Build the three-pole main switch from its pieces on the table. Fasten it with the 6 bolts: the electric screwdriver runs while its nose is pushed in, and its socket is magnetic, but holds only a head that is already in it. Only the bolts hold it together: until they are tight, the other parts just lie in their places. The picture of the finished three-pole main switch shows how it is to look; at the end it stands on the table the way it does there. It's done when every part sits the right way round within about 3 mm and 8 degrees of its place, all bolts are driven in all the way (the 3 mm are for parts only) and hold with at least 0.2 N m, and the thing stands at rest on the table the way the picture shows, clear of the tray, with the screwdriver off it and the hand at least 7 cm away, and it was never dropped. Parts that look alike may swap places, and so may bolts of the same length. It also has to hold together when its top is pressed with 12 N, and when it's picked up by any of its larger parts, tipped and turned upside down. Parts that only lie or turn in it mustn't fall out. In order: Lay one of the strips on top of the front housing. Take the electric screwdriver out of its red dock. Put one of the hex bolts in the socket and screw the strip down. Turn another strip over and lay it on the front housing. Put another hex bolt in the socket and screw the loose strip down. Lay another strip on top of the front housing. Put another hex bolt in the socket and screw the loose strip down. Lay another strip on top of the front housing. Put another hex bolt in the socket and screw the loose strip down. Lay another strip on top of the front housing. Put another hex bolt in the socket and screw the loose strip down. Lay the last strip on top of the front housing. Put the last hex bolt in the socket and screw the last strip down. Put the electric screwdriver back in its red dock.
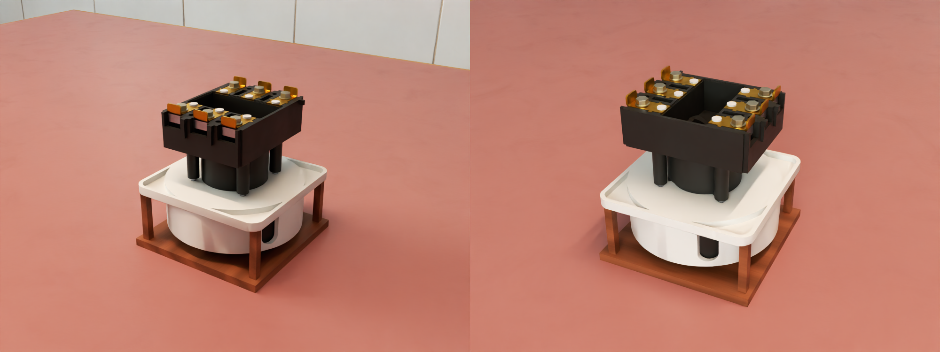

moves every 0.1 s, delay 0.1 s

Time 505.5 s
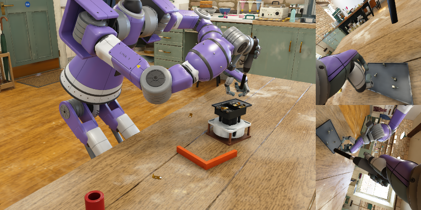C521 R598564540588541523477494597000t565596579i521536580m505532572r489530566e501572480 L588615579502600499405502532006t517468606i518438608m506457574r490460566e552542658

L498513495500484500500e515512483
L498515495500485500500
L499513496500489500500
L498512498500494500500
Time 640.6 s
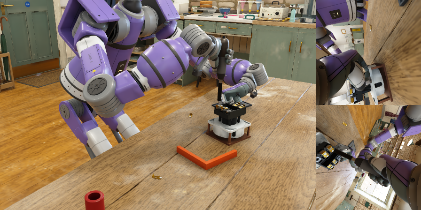C521 R566560502592534517478512597000t564597579i521534579m506530568r489529566e466571455 L566611512487554417599500485000t517459606i519450607m506455563r490457555e557588606

hold
hold
hold
R498496495 L500506500
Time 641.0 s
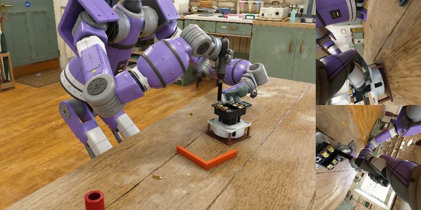C521 R566560502592534517478512597000t564597579i521534579m506530568r489529566e466571455 L566611512487554417599500485000t517459606i519450607m506455563r490457555e557588606

R495490488 L500504500
R490489476 L499502500
R484491464 L499500500
R480495457e475492491 L500499500
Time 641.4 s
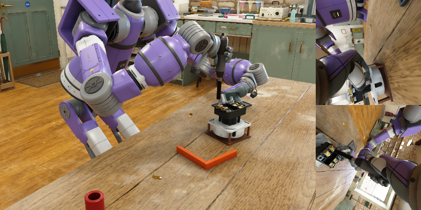C521 R564557497592535517478512597000t564597579i521534579m506530568r489529566e464570453 L566611512487554417599500485000t517459606i519450607m506455563r490457555e557588606

R478496455 L500496500
R478497454 L499492505501499500500
R479499454 L499489511502497500500
R478499453 L497491514504493500500
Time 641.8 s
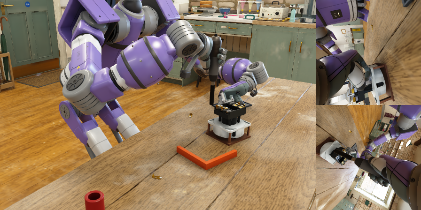C521 R555555478592534517478512597000t564597579i521534579m506530568r489529566e454567450 L566609513488555417599500485000t517459606i519450607m506455563r490457555e558588607

R478500452e484490495 L494494514507488500500
R479500454 L492497512510486501500
R480500456 L493498511510485501500
R484501465 L493500510510484501500t502492495i502506495m500500501r500500502
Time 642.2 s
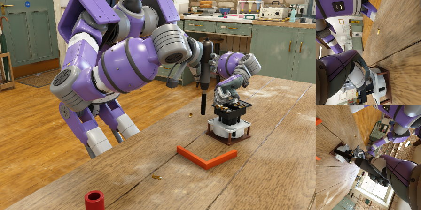C521 R546555458592534517478511597000t564597579i521534579m506530568r489529566e447564448 L564606519500563422600501500000t517459606i519450607m506455563r490457555e557587617

R488501475 L492501510511483502500t501499498i500499498m500500502r500501505
R494501487 L492502508510484503500t501505500i499492500m500501506r500502508
L492502508510484504500t500506501i499492501m500501510r500501505
L493503508510484505500r500501505
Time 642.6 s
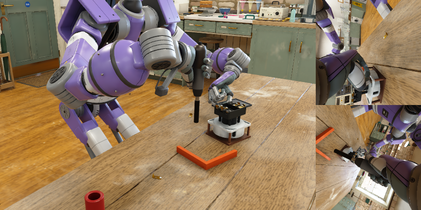C521 R540555446592534517478511597000t564597579i521534579m506530568r489529566e446562447 L561607523515574435597502525000t518460605i519446606m507456566r490459561e555585625

L493503508510484505500m500500505
L493503507509484505500t500501500r500501503
L493503508509484506500
L493503507509484507500
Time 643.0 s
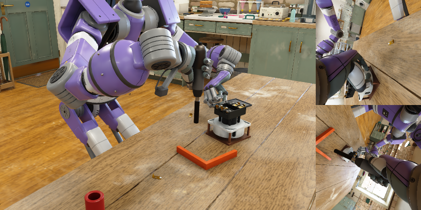C521 R541555446592535517478512597000t564597579i521534579m506530568r489529566e446562447 L559609527524584451588503548002t517465606i518441608m507457574r490460566e554584628

L493504507508484507500
L493504507508484507500
L493504507508484508500
L493504507507484508500
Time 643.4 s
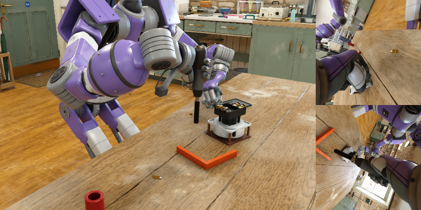C521 R541555446592535517478512597000t564597579i521534579m506530568r489529566e446562447 L556610530524591467574504567002t517465606i518441608m507456574r490460566e553584630

L494505507506484509500
L495504507506484509500
L495504507506484509500
L495504506505483510500
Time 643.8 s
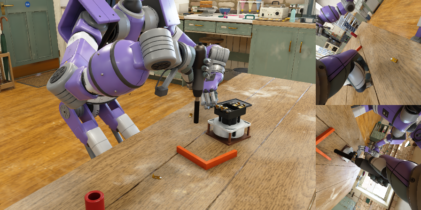C521 R541555446592535517478512597000t564597579i521534579m506530568r489529566e446562447 L553613534518597482555506583002t517465606i518441608m507456574r490460566e552585632

L495505506504483510500
L495505506504485510500
L496504506503486509500
L497503505502488507500
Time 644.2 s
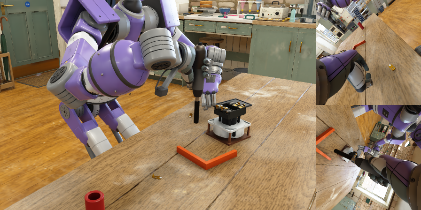C521 R540555446592535517478512597000t564597579i521534579m506530568r489529566e446562447 L550615537506599491533506594002t517465606i518441608m507456574r490460566e549586634

L498503504501492505500
L499502502501496503500
hold
hold
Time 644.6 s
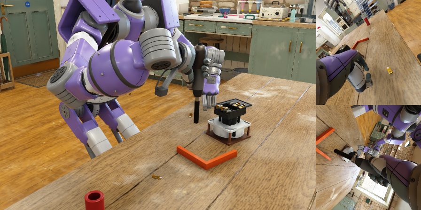C521 R541555446592535517478512597000t564597579i521534579m506530568r489529566e446562447 L549616539499600494520506598002t517465606i518441608m507456574r490460566e547587636

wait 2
R500499500 L500499500
R500493499e511506505 L500494500e503491502
R499485500e524511511 L500487500499500500500e506480504
R500481500e527507514 L501482500e506474504
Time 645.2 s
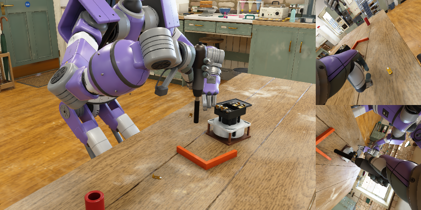C521 R540554446592535517478512597000t564597579i521534579m506530568r489529566e448563448 L549615539499600494520506598002t517465606i518441608m507456574r490460566e548586636

R500485500e524501513 L500484500e504476503
R500491500e519501511 L499491500e503483502
R500498500
hold
